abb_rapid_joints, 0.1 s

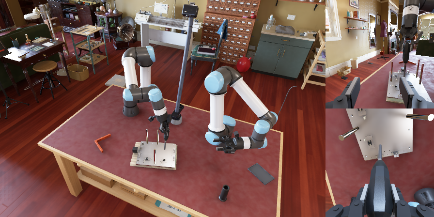R joints 37 11 92 111 76 -60, 418 89 277, -4 28 -96, -99 -13 0, 32. L joints -72 -10 132 31 42 0, 385 417 271, 50 -87 0, -87 -50 0, 62. Camera 1371 488 1252, -72 -33 -61, -42 91 2
T_ROB_R: MoveAbsJ [36.8,10.6,92.3,110.9,75.6,-59.9], vmax, fine, tool0;
T_ROB_R: g_MoveTo 31.9;
T_ROB_L: MoveAbsJ [-72.1,-9.8,132.1,31.4,42.0,0.0], vmax, fine, tool0;
T_ROB_L: g_MoveTo 61.9;

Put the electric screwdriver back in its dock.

T_ROB_R: MoveAbsJ [41.7,13.4,87.6,111.6,77.1,-50.4], vmax, fine, tool0;
T_ROB_R: g_MoveTo 22.3;
